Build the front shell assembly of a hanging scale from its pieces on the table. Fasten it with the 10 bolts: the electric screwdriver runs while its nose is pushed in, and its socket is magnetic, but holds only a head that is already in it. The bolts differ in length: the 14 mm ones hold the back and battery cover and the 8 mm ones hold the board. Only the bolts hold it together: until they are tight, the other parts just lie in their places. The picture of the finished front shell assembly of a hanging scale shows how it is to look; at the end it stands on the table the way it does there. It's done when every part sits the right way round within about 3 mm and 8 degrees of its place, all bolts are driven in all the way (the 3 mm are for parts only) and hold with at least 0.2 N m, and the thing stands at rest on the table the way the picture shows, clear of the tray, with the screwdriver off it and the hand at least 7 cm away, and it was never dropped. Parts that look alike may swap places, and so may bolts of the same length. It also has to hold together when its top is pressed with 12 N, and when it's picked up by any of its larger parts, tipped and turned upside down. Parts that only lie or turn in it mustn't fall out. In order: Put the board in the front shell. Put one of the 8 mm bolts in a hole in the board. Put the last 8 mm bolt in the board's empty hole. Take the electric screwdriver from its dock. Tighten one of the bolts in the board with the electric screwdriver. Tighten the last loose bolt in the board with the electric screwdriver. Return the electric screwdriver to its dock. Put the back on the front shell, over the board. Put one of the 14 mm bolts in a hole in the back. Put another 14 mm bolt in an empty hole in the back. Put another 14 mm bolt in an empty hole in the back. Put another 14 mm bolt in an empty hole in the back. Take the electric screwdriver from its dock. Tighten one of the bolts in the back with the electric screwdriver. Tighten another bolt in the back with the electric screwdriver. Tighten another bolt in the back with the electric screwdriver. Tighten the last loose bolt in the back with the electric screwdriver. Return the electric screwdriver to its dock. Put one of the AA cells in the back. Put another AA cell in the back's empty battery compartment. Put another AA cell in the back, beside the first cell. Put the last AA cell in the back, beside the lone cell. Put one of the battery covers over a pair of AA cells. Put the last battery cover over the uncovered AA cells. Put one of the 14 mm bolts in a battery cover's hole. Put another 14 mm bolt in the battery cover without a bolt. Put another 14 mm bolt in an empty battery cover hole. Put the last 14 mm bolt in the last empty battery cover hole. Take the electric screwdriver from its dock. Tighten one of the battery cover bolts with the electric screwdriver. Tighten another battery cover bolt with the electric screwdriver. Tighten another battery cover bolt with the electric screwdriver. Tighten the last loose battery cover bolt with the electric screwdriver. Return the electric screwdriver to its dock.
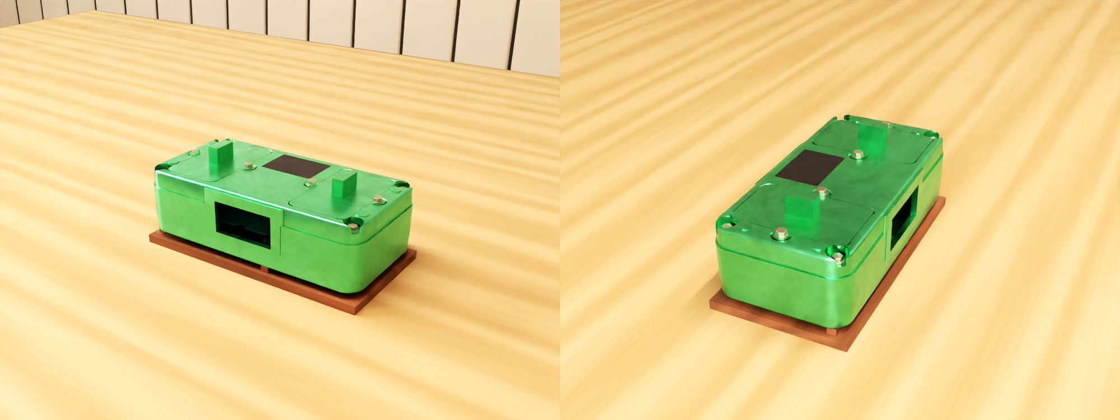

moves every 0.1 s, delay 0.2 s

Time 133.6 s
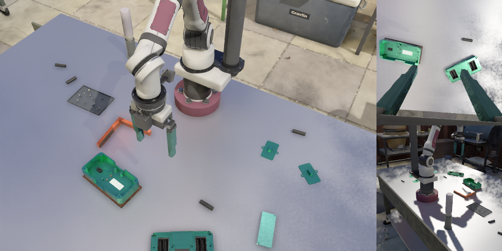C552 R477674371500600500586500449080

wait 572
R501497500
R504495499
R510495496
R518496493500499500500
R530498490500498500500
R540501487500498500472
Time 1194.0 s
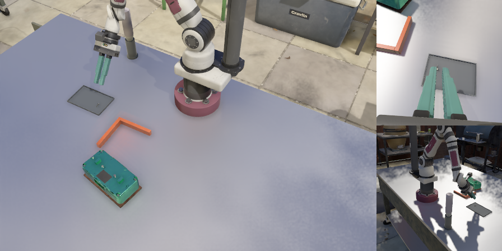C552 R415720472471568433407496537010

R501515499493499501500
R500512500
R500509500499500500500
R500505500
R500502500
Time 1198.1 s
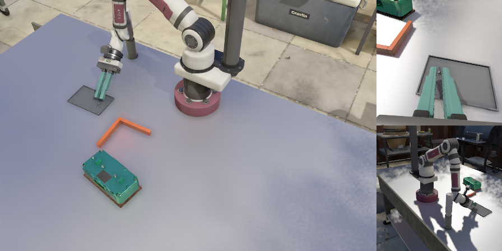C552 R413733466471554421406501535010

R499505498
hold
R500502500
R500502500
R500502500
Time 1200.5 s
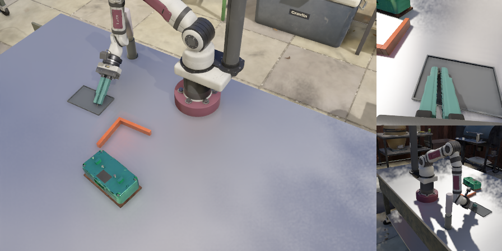C552 R412736465470554421406500535006

R500501500501500500504
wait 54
R500498500
R500493500
R501485499501499500500
R502479497503498500500
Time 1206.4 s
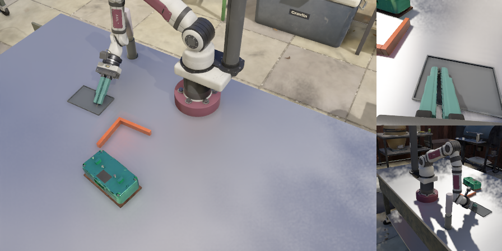C552 R412735465470555422407500536006

R503474492509495500500
R505472486516492500500
R509475478522489499500
R512481473524487498500
R513486471523487497500
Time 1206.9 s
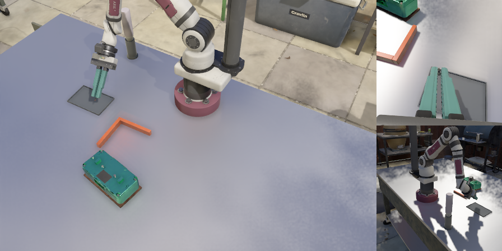C552 R414722459478572434403493524006

R514490470522487497500
R513493471520488498500
R512495472518489498500
R512496471516490497500
R512496470515490498500
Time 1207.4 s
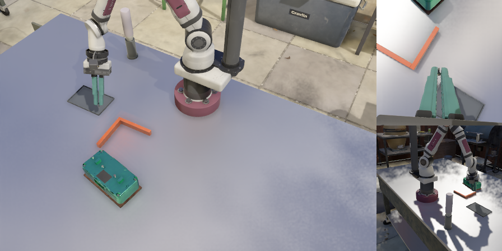C552 R421717443493594466400492498006

R514496467516489498500
R516495463516488498500
R517496460516486499500
R519497457515485499500
R519497455513485500500
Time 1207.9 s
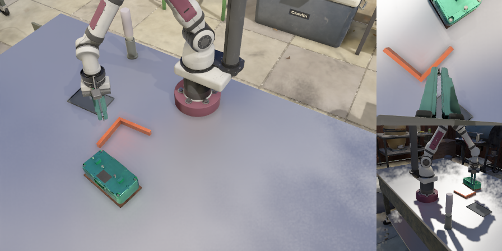C552 R429714424499600496403498474006

R520497455511484501500
R521498454510483502500
R521498454509483503500
R522498454508482504500
R522498454507481506500
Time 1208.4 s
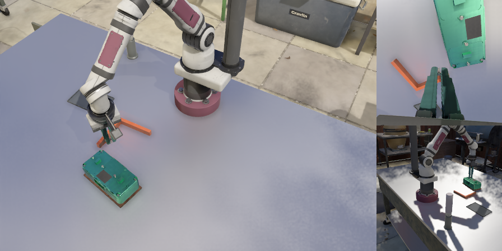C552 R440712399492598518416503446006

R520499455506481507500
R519501458505481508500
R516507465504484507500
R512512474503489505500
R507516485502493503500
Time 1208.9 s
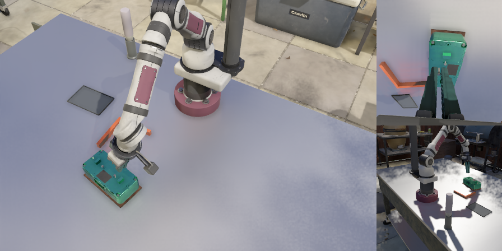C552 R450712376470593523438500421006

R503518493
R501516497
R501512499
R500507501
R500502501
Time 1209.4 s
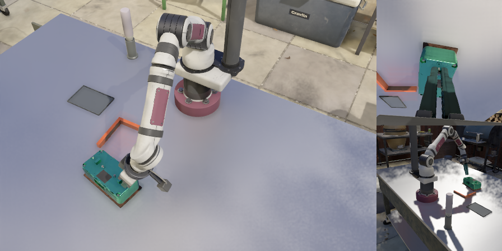C552 R452720372466591523443500418006

hold
R500500500
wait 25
R500501500
R500502500
R500502500
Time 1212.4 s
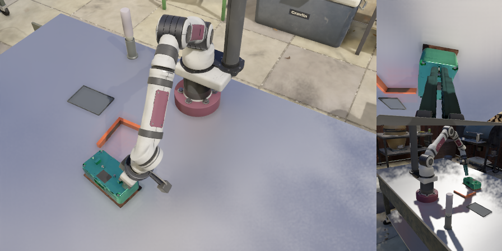C552 R452721372467591523443500418006

R500502500
R500502500500499500500
R500502500
hold
R500501500
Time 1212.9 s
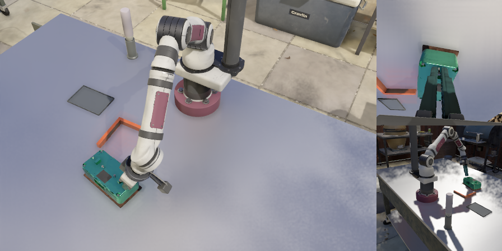C552 R452722372466591523444500417006

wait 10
R500501500
R500502500
R500503500
R500503500
R500503500
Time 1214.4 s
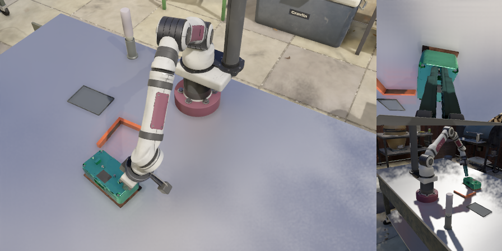C552 R452723372466591523444500417006

hold
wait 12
R500500500500500500509
hold
hold
R500500500500500500509
